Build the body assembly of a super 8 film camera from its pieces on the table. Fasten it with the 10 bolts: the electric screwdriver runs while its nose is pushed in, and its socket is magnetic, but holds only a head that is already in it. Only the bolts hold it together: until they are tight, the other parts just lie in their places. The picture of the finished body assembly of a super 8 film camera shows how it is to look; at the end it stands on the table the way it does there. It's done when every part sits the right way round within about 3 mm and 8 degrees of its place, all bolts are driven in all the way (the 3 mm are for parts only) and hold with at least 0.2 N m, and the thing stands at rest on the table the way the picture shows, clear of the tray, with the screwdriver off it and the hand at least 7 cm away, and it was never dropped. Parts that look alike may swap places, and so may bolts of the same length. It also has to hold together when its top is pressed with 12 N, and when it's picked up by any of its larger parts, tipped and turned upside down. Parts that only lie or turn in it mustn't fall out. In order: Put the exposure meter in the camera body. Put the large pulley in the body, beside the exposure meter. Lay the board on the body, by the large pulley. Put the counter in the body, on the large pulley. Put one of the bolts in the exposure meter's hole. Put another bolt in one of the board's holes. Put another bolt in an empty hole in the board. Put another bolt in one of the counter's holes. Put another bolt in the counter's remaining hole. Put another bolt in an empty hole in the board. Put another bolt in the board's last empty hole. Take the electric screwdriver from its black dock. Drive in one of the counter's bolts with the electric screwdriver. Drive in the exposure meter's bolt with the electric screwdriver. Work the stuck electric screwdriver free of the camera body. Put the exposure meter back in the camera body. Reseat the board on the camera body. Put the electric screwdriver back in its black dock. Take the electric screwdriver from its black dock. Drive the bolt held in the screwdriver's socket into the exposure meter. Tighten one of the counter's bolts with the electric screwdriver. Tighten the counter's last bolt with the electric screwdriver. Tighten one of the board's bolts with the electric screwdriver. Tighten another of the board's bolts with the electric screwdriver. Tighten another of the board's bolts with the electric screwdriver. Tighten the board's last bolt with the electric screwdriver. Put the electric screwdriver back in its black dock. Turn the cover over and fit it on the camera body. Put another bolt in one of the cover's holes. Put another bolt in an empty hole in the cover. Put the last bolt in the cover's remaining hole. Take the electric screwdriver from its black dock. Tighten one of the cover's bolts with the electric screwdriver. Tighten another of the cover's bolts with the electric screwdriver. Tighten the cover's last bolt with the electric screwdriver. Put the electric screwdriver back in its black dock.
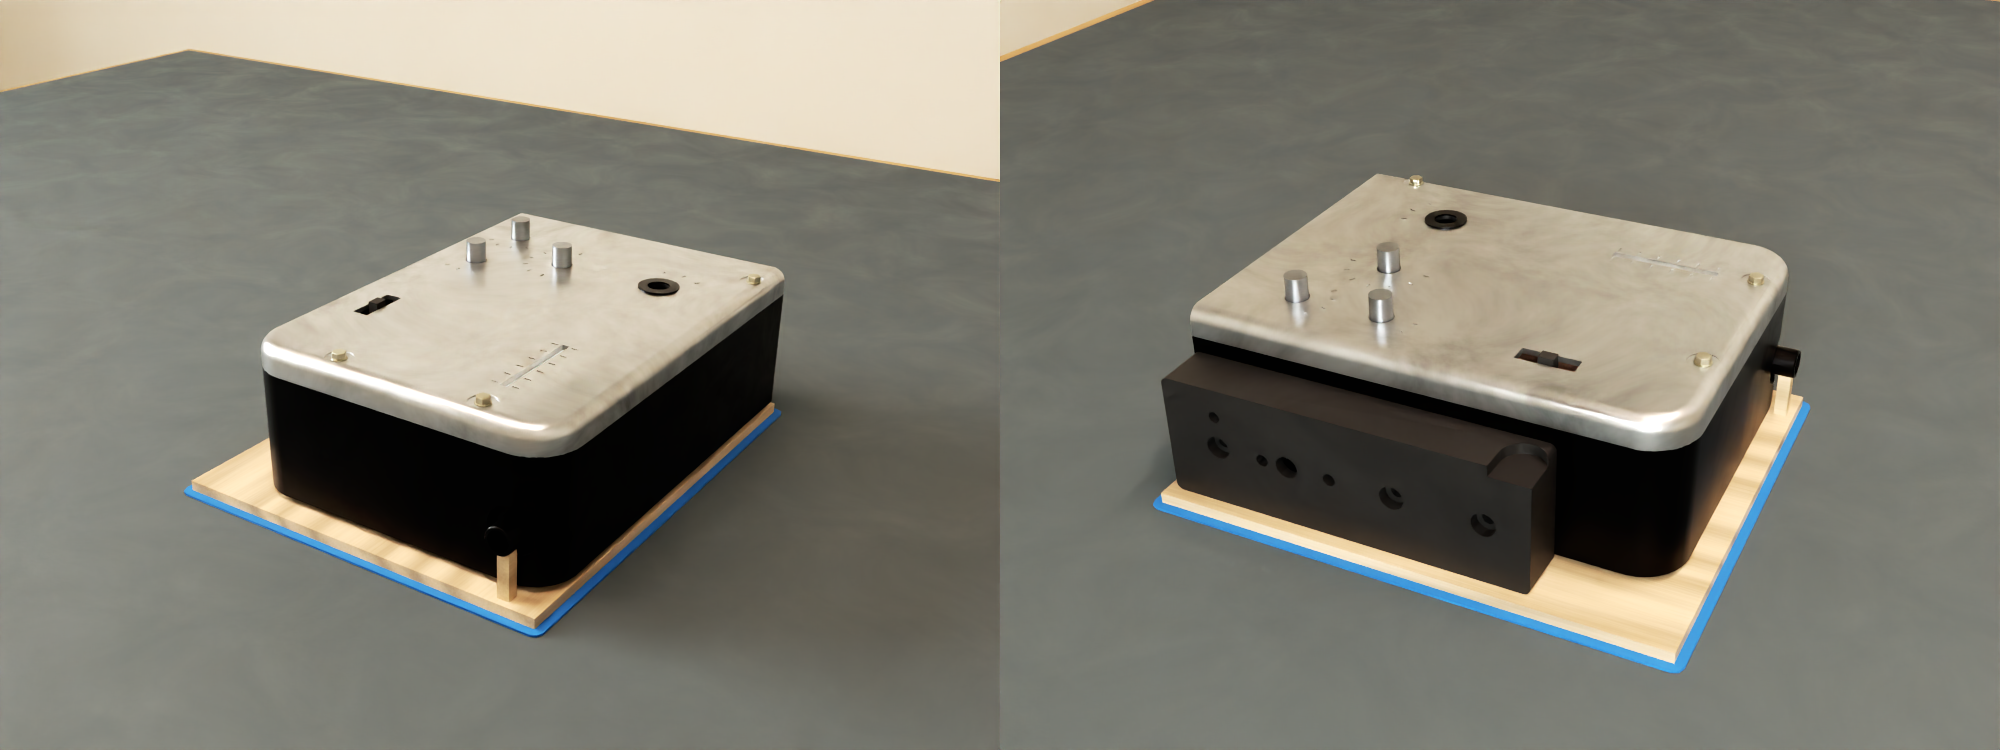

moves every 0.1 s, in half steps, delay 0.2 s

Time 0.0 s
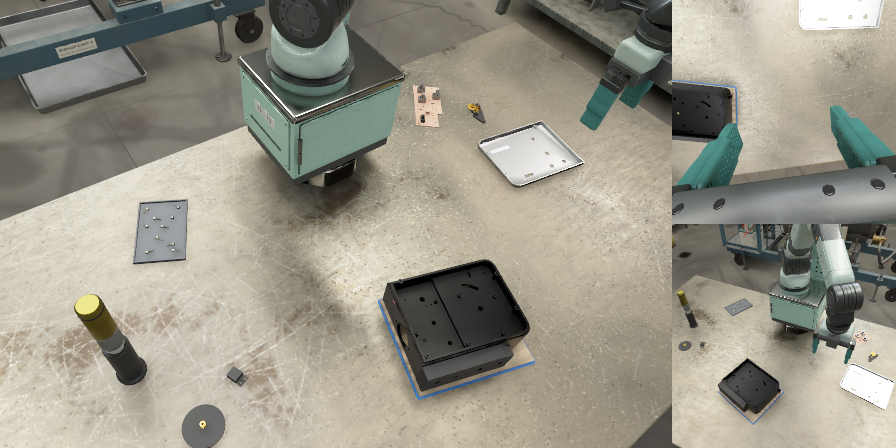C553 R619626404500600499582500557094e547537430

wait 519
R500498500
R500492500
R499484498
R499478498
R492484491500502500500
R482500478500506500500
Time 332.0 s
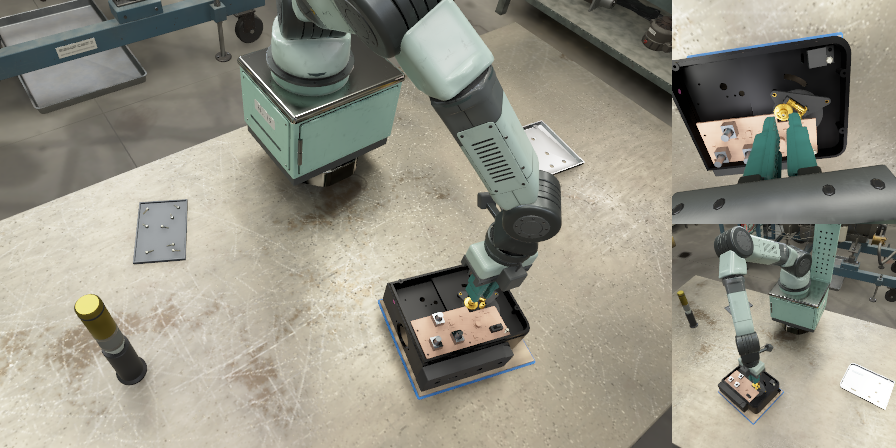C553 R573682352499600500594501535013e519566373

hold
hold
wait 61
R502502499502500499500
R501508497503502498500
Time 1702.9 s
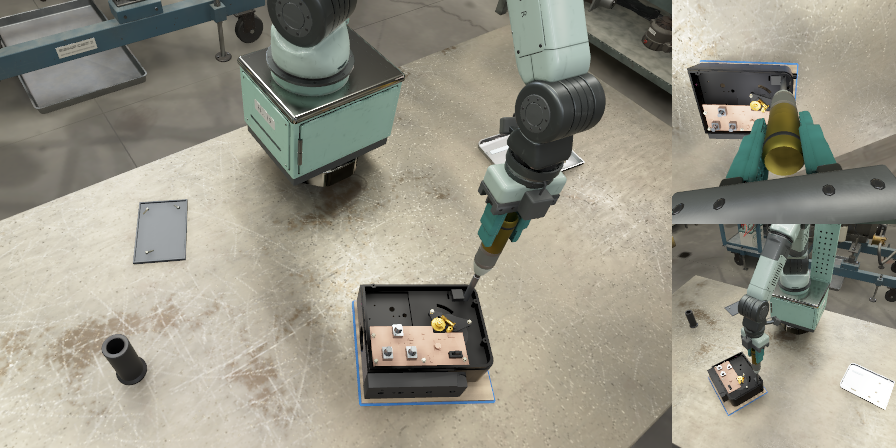C553 R572649357501600492597501526033e543538418

hold
hold
hold
hold
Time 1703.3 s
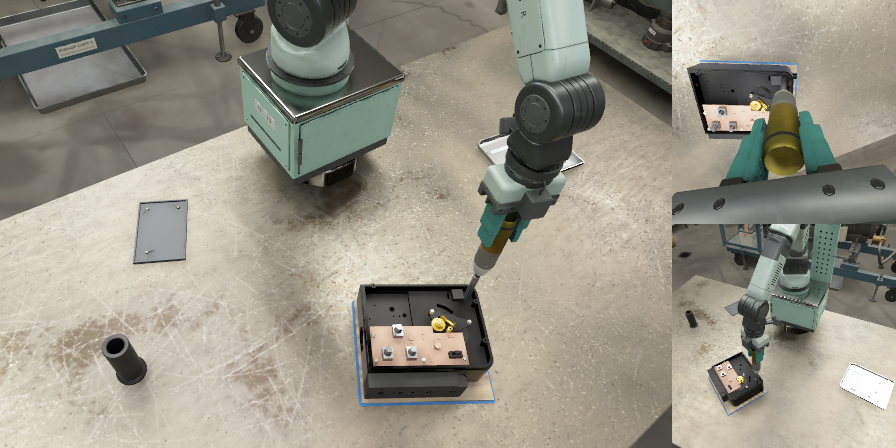C553 R572649357501600492597501526033e543538418

hold
hold
hold
hold
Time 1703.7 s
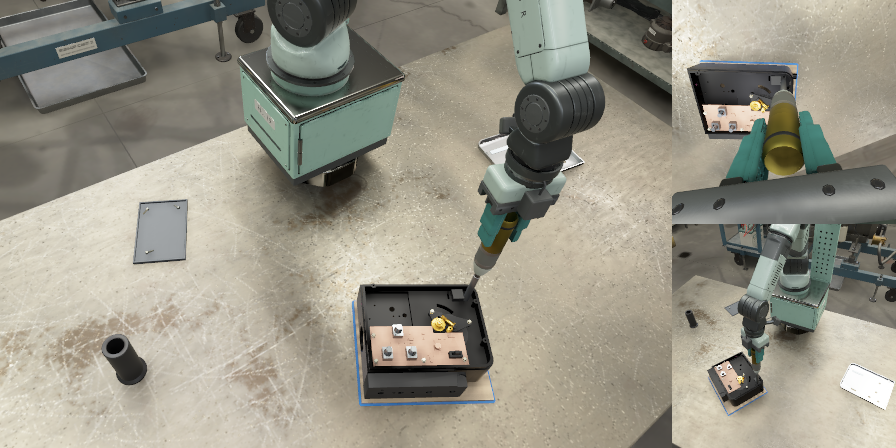C553 R572649358501600492597501526033e543538418

hold
hold
hold
hold
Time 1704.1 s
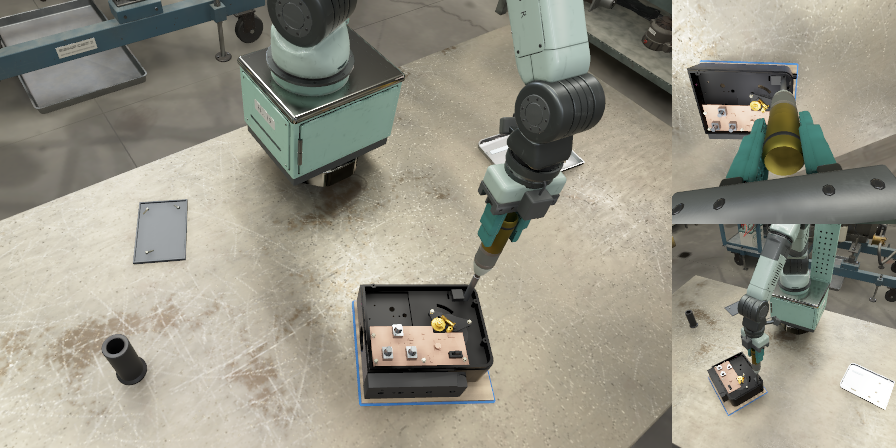C553 R572649358501600492597501526033e543538418

hold
hold
hold
hold
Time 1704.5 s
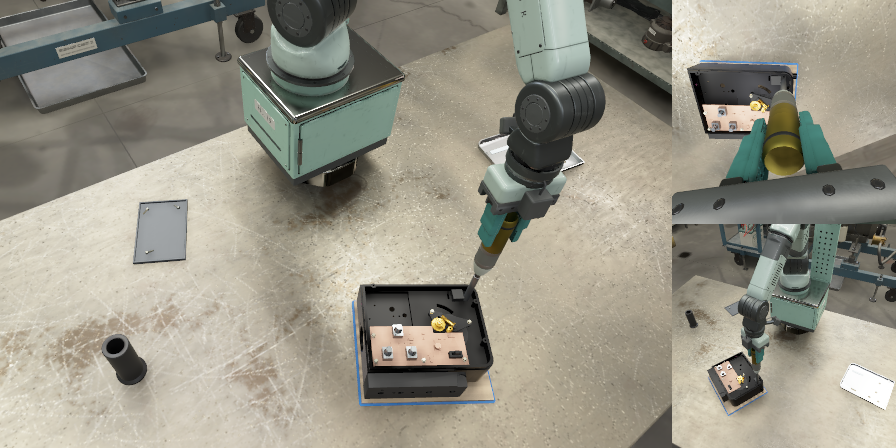C553 R572649357501600492597501526033e543538418

hold
hold
hold
hold
